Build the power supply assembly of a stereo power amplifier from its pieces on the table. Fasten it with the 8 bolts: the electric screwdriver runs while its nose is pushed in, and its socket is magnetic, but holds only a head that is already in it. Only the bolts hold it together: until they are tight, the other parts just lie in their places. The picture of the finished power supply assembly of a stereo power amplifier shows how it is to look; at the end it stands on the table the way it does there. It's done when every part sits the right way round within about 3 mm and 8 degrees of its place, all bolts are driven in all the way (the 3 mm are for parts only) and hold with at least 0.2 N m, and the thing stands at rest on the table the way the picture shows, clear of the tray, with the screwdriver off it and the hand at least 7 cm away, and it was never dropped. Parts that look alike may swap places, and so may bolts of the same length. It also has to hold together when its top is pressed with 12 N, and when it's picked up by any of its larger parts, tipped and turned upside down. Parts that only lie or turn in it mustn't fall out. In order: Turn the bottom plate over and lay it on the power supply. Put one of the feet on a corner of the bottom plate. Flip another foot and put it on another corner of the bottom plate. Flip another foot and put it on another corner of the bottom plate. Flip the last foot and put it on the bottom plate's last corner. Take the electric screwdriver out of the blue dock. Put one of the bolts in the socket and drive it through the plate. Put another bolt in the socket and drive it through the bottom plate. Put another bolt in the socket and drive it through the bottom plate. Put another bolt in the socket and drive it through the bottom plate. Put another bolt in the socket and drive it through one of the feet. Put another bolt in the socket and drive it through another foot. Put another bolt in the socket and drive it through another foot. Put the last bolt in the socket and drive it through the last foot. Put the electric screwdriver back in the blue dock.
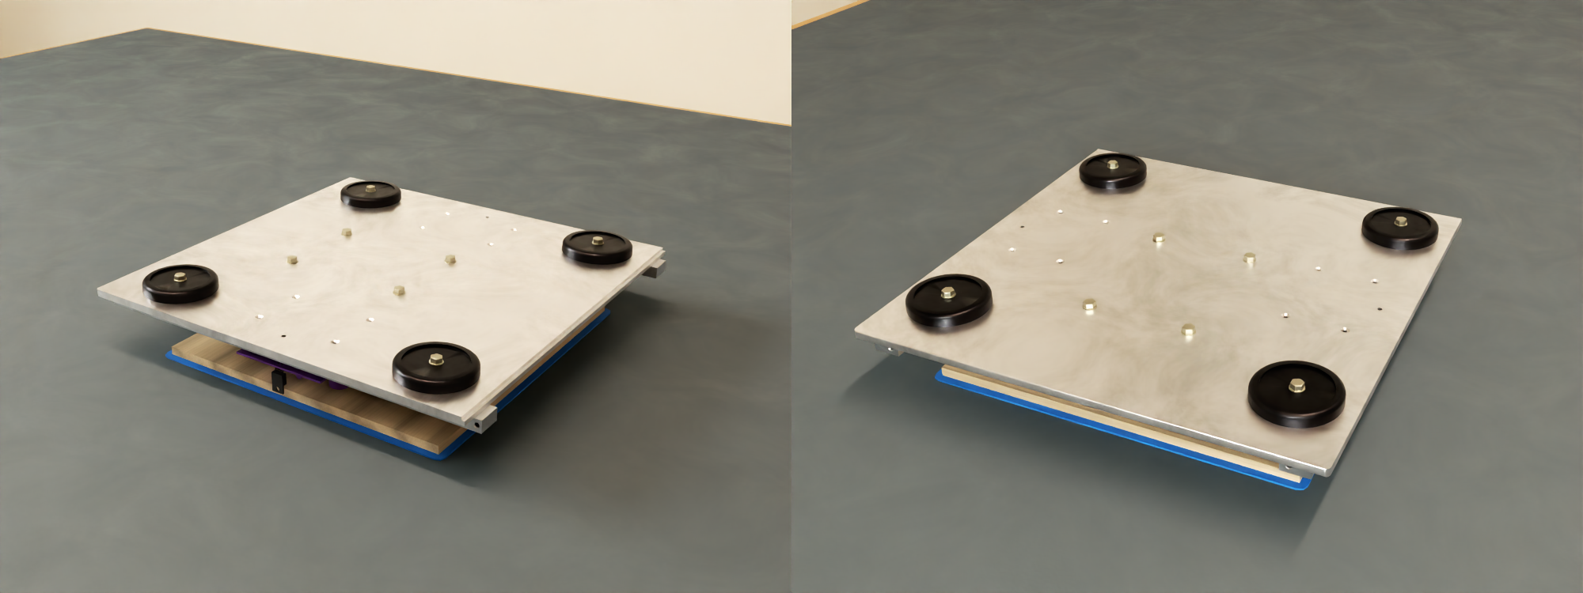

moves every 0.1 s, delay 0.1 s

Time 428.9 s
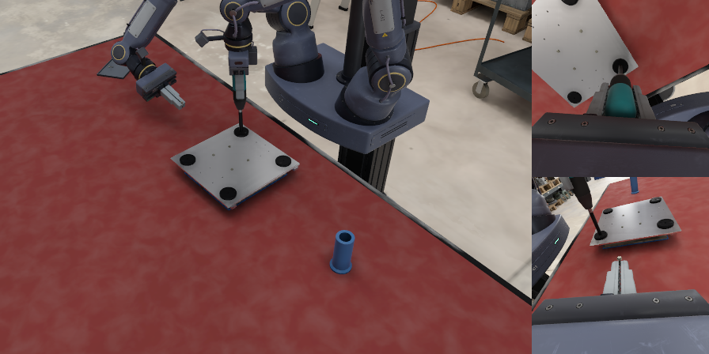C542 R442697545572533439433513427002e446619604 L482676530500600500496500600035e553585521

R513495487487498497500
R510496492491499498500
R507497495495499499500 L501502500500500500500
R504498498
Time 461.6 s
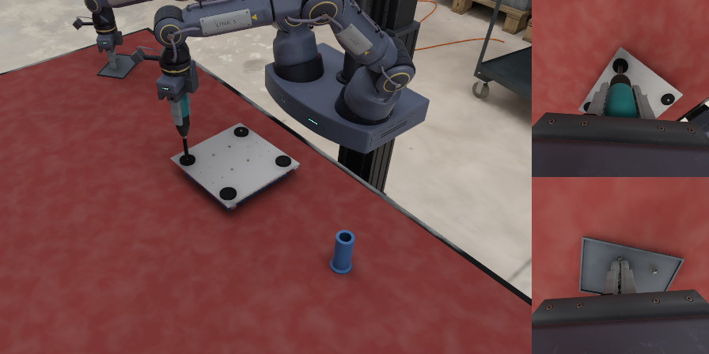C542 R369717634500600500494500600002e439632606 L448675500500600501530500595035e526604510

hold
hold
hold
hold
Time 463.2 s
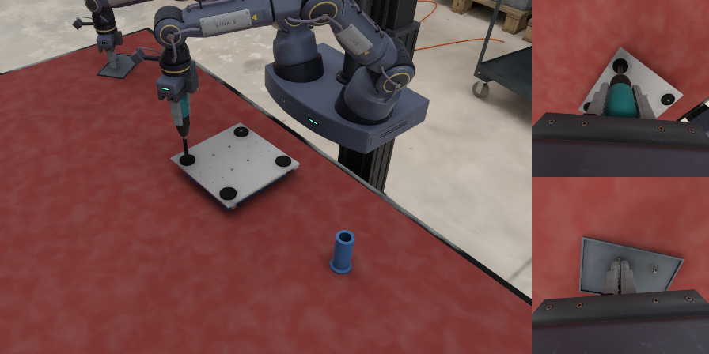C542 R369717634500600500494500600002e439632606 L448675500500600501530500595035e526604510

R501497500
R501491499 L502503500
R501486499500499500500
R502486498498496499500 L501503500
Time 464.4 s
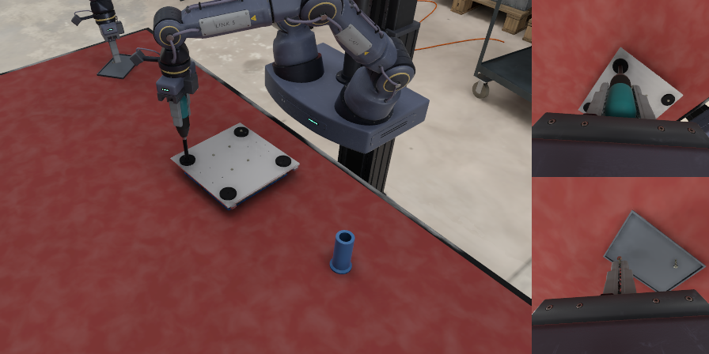C542 R377707624514597480459524588002e440626612 L448675500500600501530499595035e525605510

R522493474488485498500
R523495473489485498500
R523495472488485499500 L501503500
R524494471487486499500
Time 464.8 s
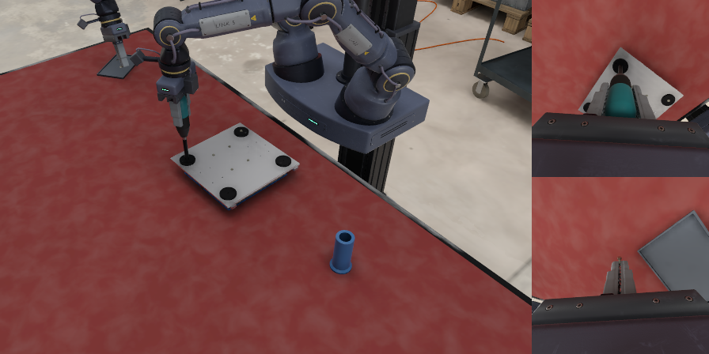C542 R387704613523592467441540570002e443621611 L448675500500600500530500595035e525605511

R524493470487487499500
R526495468487486500500
R528496466487486501500
R528495467487487501500
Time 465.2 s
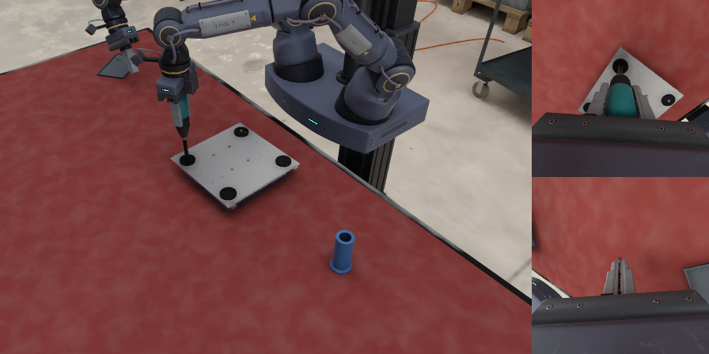C542 R397702599531584455428552547002e446616611 L448676500500600500529500596035e525605511

R528493467486488502500 L501503500
R530494467485488502500
R530495467485488502500e507492497 L502503500
R529496467486489503500
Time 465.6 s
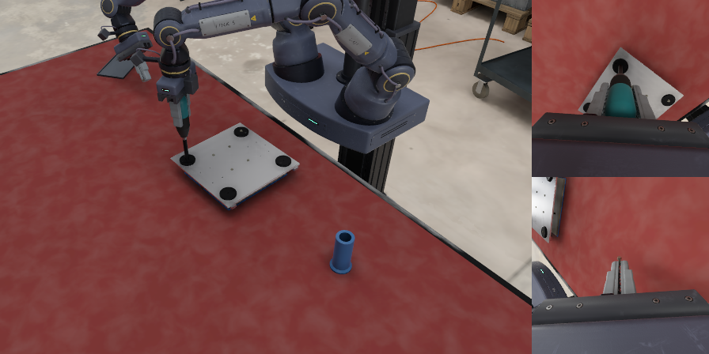C542 R410700585538574445420557521002e450611611 L448676500500600500530500595035e525605511

R529496466485489503500
R527497467485489503500
R525498468485490504500
R525497468484491505500
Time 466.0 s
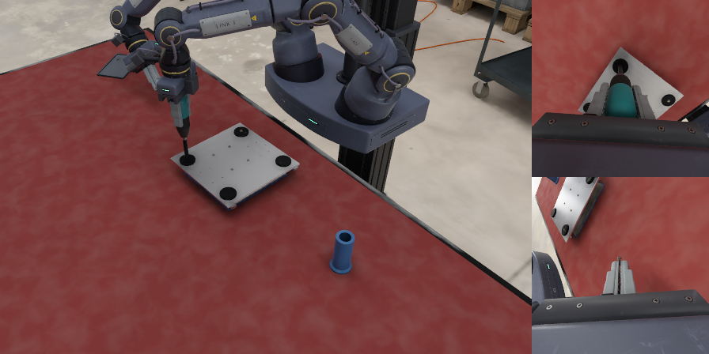C542 R421699570545563436416554494002e452608610 L448676500500600500530500595035e526605511

R525496470483491505500
R524496472483491505500
R524496474484492505500
R523496476484493505500
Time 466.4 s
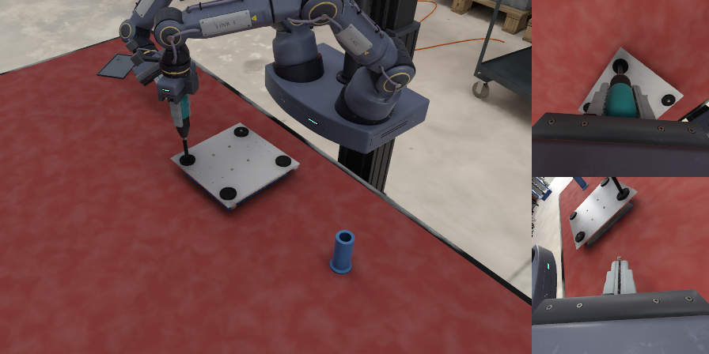C542 R432698557550549428415543471002e452609610 L448676500500600500530500595035e526605511

R522496477483493505500
R521496477483494506500e495508496
R519495479483495506500
R517495482483495506500
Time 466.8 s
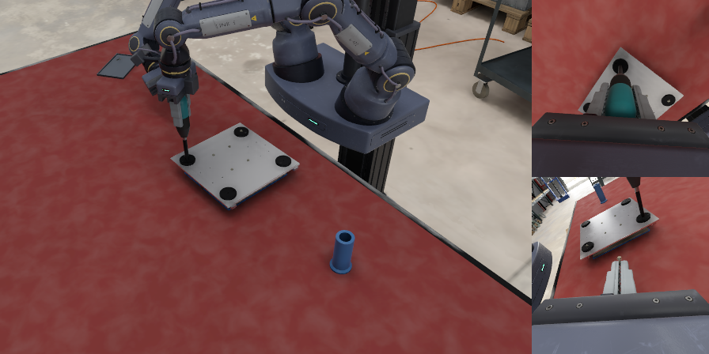C542 R441697547553535423415526454002e450611610 L448676500500600500530500595035e526605511

R514496485483495506500
R511496488484496506500
R508497492487498505500
R506497494491499503500
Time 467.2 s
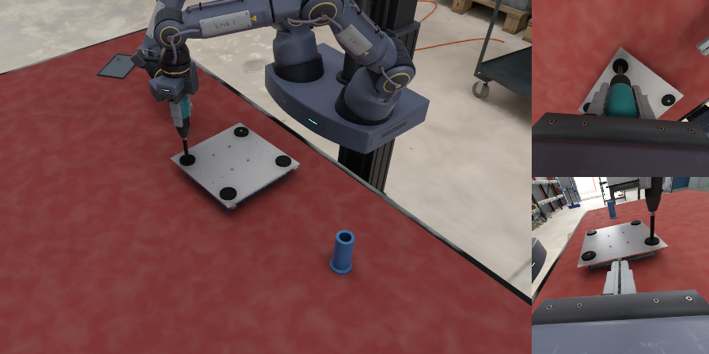C542 R446695541556520419417506444002e447615610 L448676500500600500530500595035e526605511

R505497495495499502500
hold
hold
hold
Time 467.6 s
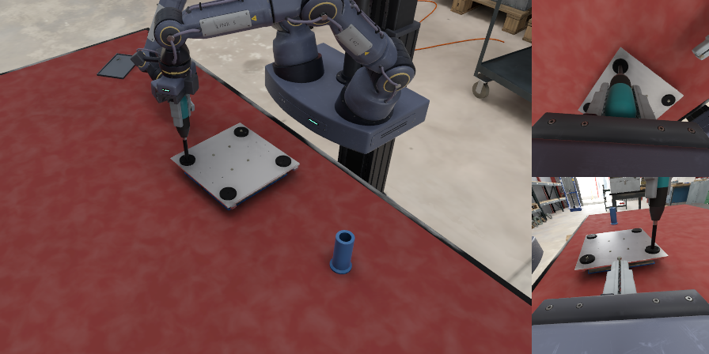C542 R447694539556516419418500443002e446617610 L448676500500600500530500595035e526605511

hold
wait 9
L501501500
L501498500
L501495500
